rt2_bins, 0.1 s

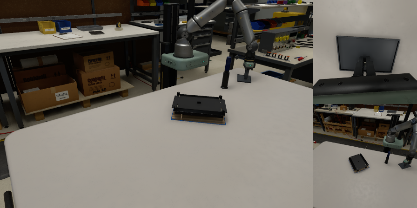R 445 255 15, 0 0 -100, -69 73 0, 6. Base. Camera 1293 -1176 576, -72 53 -46, 59 81 1

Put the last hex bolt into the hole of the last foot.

0 129 128 135 128 128 128 255 128 128 128
